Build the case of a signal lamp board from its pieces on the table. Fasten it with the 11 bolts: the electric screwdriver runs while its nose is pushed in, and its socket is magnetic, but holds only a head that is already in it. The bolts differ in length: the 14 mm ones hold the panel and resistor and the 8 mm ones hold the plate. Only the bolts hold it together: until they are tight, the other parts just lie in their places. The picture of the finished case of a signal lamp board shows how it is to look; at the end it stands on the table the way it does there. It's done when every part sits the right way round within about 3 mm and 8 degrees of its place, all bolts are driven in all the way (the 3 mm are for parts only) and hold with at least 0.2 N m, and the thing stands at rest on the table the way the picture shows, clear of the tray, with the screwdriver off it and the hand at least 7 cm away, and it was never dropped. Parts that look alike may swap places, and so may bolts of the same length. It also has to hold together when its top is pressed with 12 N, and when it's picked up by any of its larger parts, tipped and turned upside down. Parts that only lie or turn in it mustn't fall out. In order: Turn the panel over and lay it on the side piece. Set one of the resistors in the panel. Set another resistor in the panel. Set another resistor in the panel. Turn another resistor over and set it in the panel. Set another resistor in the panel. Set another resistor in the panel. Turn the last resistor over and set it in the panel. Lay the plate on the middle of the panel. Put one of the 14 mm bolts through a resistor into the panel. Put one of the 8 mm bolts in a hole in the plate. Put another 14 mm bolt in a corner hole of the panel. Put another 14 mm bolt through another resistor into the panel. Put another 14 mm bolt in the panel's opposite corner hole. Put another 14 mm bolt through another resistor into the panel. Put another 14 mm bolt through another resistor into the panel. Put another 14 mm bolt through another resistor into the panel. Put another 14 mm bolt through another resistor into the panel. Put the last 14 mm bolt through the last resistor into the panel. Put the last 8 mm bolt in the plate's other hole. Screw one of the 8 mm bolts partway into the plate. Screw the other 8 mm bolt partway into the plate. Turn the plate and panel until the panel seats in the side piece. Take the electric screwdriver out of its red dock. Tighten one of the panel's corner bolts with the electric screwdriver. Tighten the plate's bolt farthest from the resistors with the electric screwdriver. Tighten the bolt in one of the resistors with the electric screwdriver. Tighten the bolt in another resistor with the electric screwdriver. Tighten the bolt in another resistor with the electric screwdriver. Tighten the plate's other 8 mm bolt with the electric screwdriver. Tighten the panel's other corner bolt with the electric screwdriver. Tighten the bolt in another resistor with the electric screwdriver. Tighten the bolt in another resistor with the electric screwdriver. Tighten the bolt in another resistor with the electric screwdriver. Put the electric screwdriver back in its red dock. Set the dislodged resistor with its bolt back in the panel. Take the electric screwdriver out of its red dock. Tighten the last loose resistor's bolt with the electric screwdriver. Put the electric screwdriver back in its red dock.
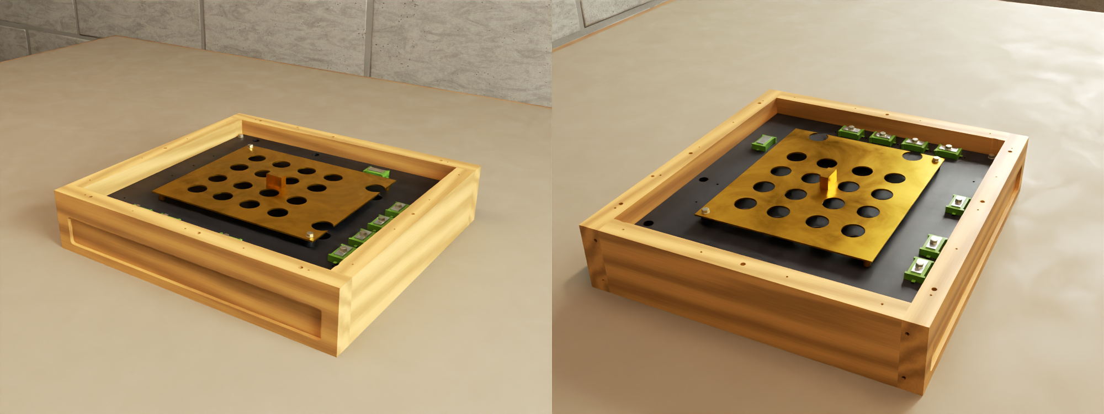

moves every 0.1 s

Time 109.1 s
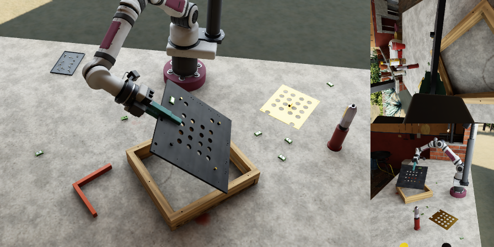C548 R490688415580560491441580507006

R511523496500500496500
R506521498
R503515500
R501509500
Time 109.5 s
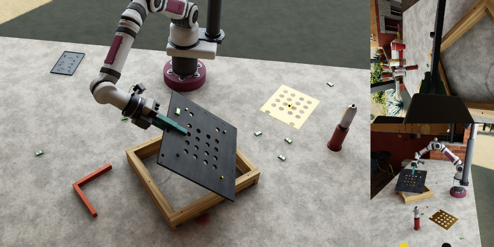C548 R494697414582557491444582506006

R501504500
R500501500500500499500
hold
hold
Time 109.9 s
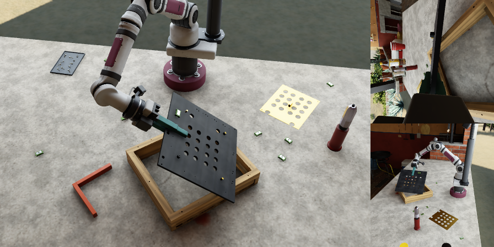C548 R495699414582557491444582506006

R500499500500500499500
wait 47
R500500500
R500502501
R500503501
R500504500500500499500
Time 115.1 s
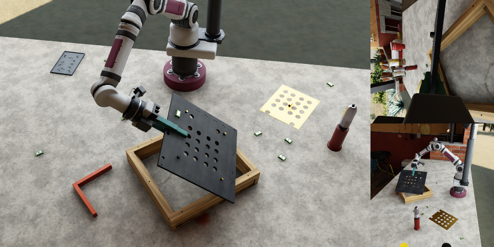C548 R494700414582556491444583506006

R500504500
R500504501500500499514
R501502501
R503497500500500500526
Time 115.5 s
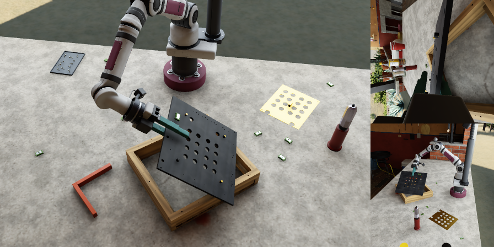C548 R495701414582556491444583506020

R505493499500500500500
R505492499500500500517
R502493500
R498495500500500500515
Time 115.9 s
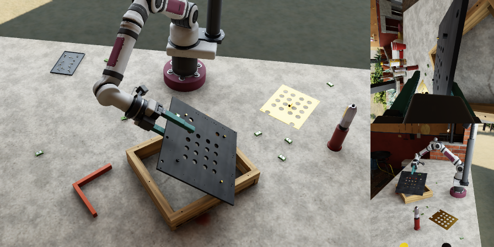C548 R496698414582556491444583506059

R495499501
R492504501500500500514
R491509502
R490513502
